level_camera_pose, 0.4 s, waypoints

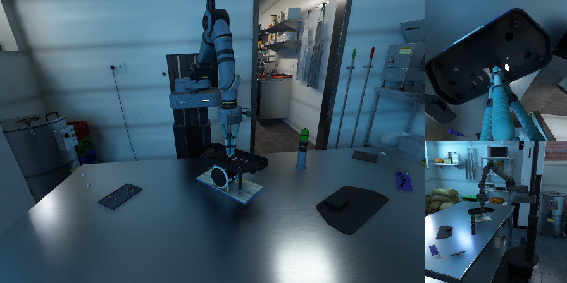R 59 378 814, 0 100 1, -88 0 47, 6. Base. Camera 512, -2 37 93, 100 5 0
R515594454500600501412500547006 B500500500

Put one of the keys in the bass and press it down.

R516595454500600500427500568008
